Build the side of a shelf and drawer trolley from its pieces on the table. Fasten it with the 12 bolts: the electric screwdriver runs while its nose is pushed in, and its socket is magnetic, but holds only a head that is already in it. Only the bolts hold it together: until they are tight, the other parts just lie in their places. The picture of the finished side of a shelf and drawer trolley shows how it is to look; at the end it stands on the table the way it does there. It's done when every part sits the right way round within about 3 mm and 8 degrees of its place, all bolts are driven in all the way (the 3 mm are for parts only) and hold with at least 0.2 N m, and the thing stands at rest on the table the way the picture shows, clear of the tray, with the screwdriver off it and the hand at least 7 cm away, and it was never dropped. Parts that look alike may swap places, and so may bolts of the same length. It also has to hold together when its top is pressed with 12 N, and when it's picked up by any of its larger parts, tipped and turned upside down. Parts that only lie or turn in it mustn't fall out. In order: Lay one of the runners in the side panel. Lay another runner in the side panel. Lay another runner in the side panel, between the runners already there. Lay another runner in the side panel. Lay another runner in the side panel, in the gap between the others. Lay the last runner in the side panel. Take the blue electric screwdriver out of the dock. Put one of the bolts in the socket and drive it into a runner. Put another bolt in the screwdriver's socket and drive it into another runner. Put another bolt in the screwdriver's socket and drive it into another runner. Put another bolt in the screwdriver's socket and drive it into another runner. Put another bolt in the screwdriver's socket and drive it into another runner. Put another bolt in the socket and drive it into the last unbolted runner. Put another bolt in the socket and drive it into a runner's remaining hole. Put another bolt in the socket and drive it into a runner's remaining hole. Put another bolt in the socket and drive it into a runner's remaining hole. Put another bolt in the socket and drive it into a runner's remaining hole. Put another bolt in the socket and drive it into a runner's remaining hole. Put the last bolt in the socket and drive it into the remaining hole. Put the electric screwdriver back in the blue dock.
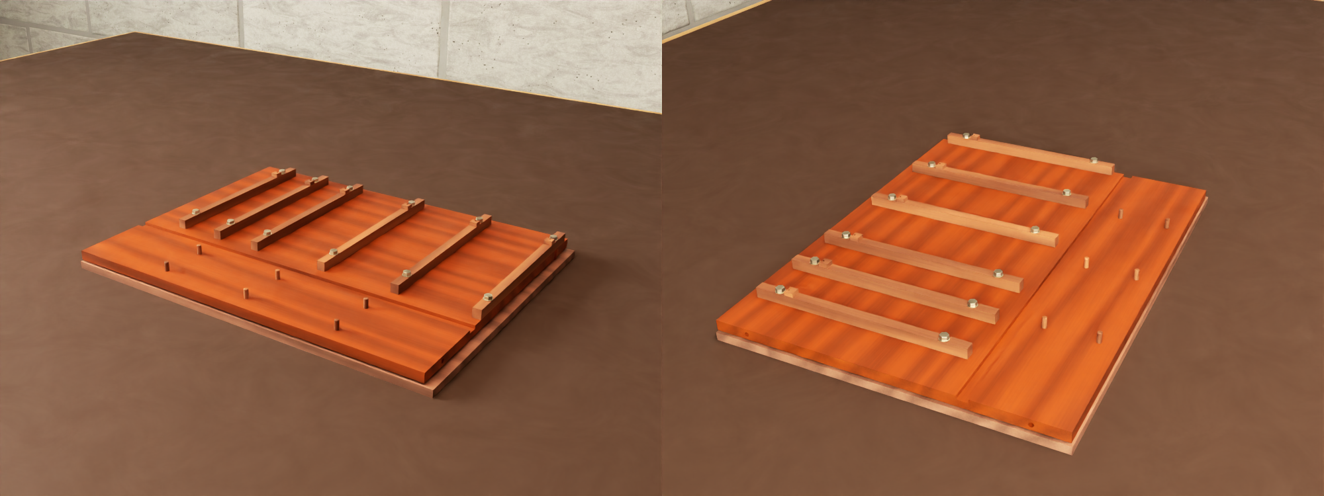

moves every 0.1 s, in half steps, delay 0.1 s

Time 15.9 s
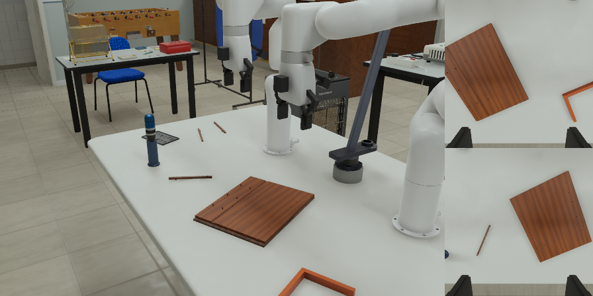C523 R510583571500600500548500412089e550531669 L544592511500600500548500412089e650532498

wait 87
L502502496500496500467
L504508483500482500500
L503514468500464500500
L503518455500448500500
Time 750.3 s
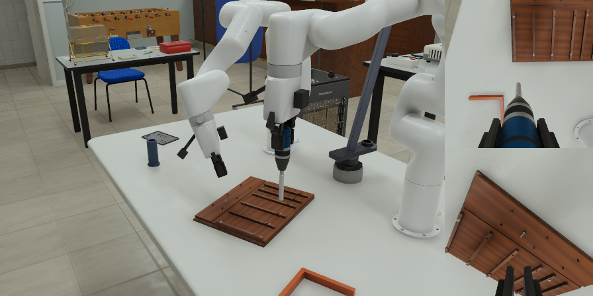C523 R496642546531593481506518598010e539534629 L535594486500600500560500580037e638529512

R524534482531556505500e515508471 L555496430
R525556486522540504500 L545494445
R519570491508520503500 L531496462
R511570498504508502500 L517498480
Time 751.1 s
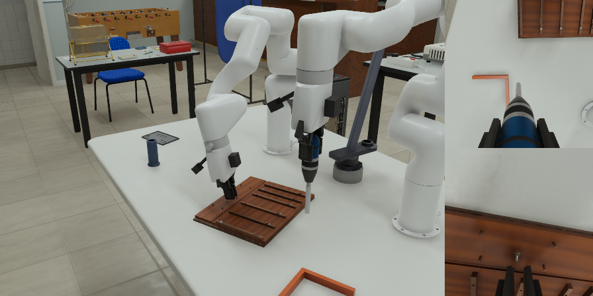C523 R502659542523597490541500591010e540539618 L547594471500600500560500580037e645530514

hold
R500500500 L500498500
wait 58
R500504497500504500500
R499508496498508501500
R500510497
R502510499
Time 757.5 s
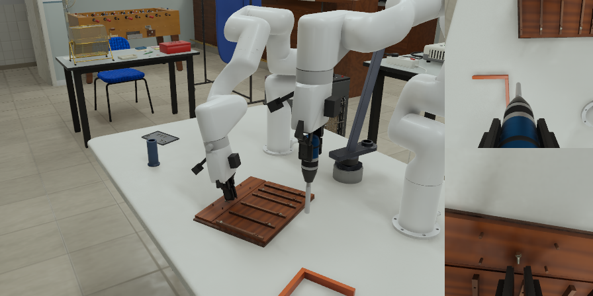C523 R502660542522597489544500590010e540539618 L547594471500600500560500580037e645530514

R500510500
R500508500
R498506501
R500504500
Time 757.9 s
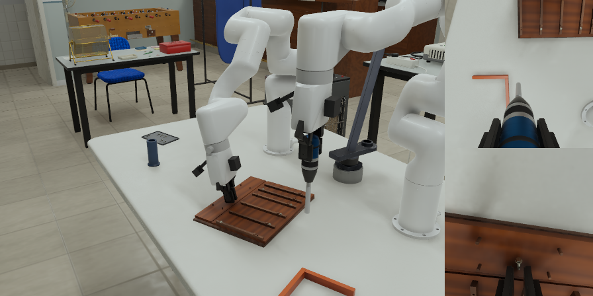C523 R502662542522597489544500590010e540540617 L547594471500600500560500580037e645530514

R498504501
R500504500
hold
R500504500
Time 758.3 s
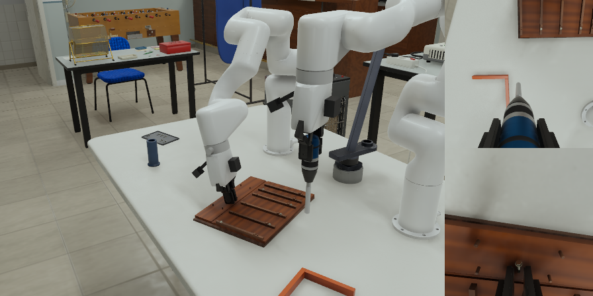C523 R502663542522597489544501590010e539540616 L547594471500600500560500580037e645530514

R500500500
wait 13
R500500500500500500490
hold
hold
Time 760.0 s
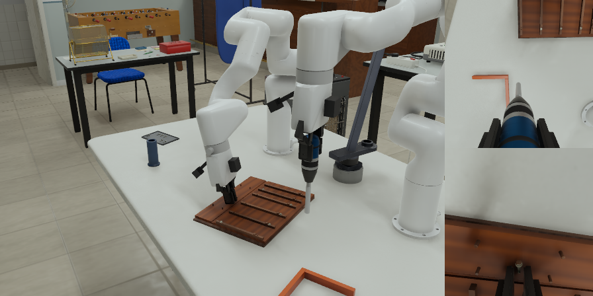C523 R502663542522597489544501590010e539540616 L547594471500600500560500580037e645530514

hold
hold
hold
hold
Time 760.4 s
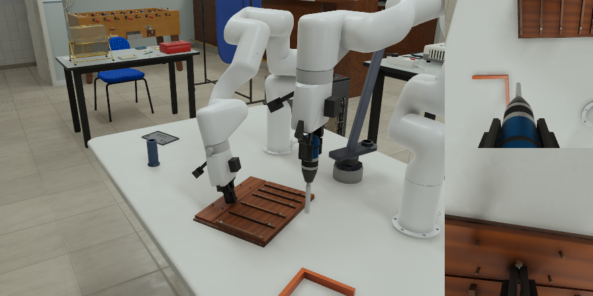C523 R502663542522597489544501590002e539540616 L547594471500600500560500580037e645530514

hold
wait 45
R500494500
R500478500
R497464503496492498500
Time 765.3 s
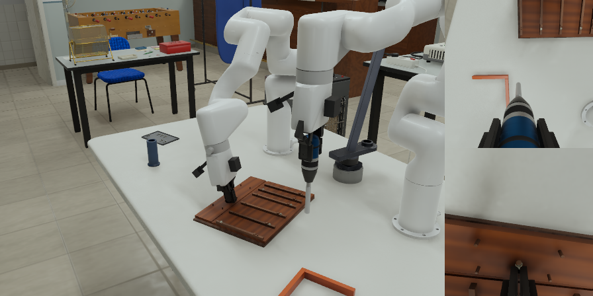C523 R502661542522597489544501590002e540540617 L547594471500600500560500580037e645530514

R494464505487476498500
R489474509480458496500 L497498505500498500500
R488482508472444495500 L487496522500492500500
R482484510465438496500 L472494541500484500500
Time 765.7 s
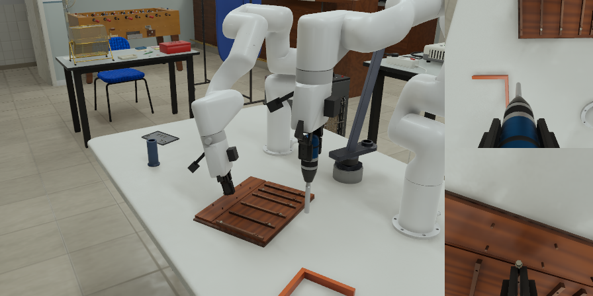C523 R501655543526595484523510597002e539538621 L547594471500600500559500581037e645530514

R485486513462436496500 L458490558500476500500
R486484512459436499500 L452490566500470500500
R484484512456436501500 L447490573500468500500
R482484513456440504500 L447492570500468500500
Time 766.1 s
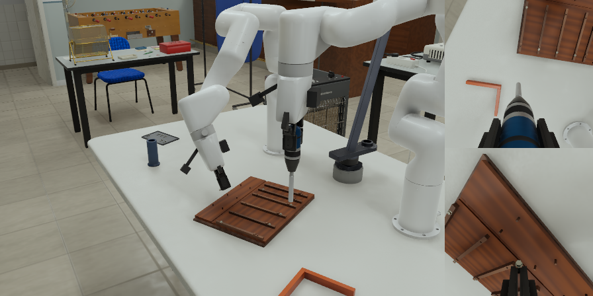C523 R497651546539587471473541587002e534537626 L536592486501600500540500592037e639530513

R481484512454442506500 L447490570501468502500
R478480509450442507500 L446488575500468500500
R481482509448442508500 L447490573500468500500
R482486513448444511500 L446494575500468500500
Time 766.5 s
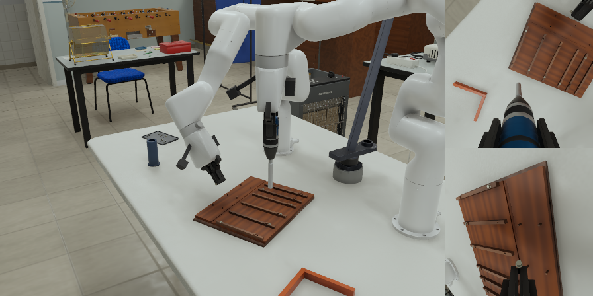C523 R493648547548579461443561555002e531537628 L526591500501600500520500598037e633529512

R482486513448448514500 L446494572500468503500
R481484512445450514500 L446492572501468502500
R484486512444452515500 L444488573501468502500
R482488516442454516500 L444488576500468500500
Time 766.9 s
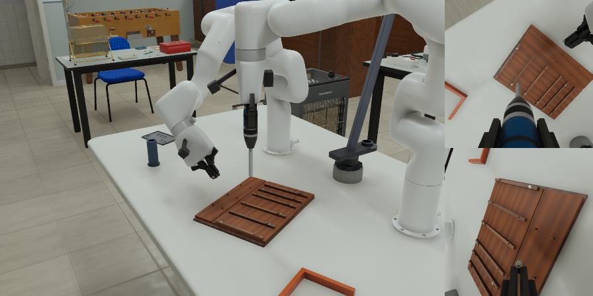C523 R490645550557567452424565503002e525539629 L515589515500600500496500600037e623530510

R482484513442458519500 L449492575500468500500
R481484514441460520500 L447494573500466500500
R482482513439462522500 L447496573501466502500
R482484513439462522500e469518501 L447498579501468502500
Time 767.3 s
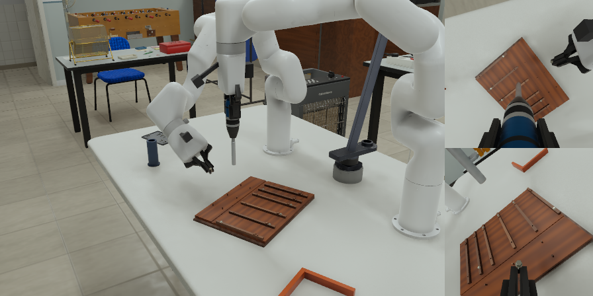C523 R486641553563554445423544455002e519541631 L503588531501600500472500596037e609533508

R484484512439466522500 L450498579500472500500
R485486510445474519500 L453500571500478500500
R488490508459482514500 L457506560501486502500
R494492502474488510500 L461514550501494502500
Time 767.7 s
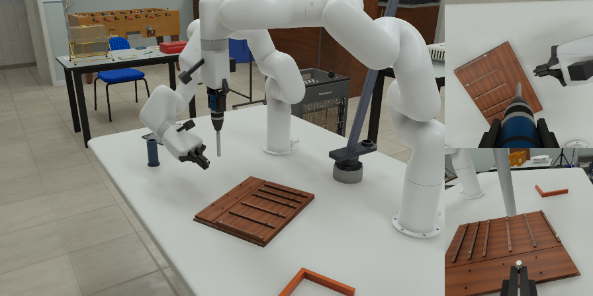C523 R483638556569540439432507427002e513545632 L493589547501600501454500589037e594540511

L469518541
L481514527
L489504512
hold
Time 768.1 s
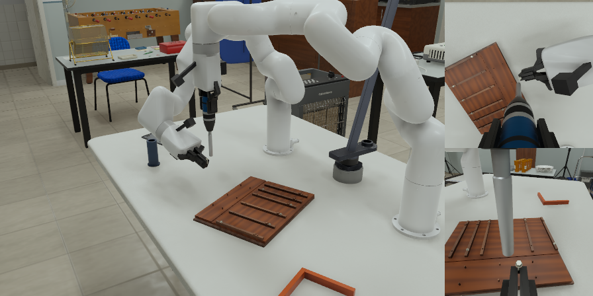C523 R482637556570537439434499425002e511546632 L488592555500600501453500588037e585546515

L500498500
hold
hold
hold
hold
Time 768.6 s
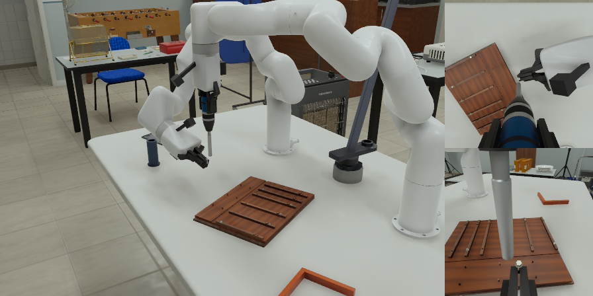C523 R482637556570538439434500425002e511546632 L488592555500600501453499588037e585546515

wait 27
L496498498497498500500
L486500496
L486502496497500500500
L490502495
R500498500 L494500500
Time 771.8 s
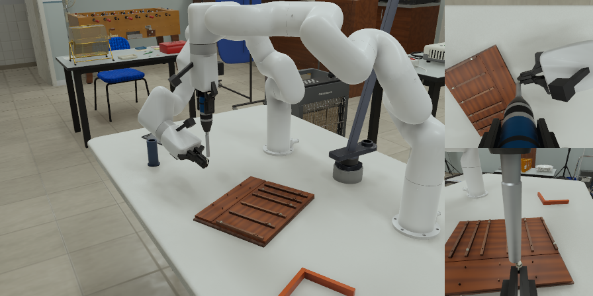C523 R482638556570538439434500425002e511546632 L486593554500600499452501588037e583548516

hold
hold
hold
hold
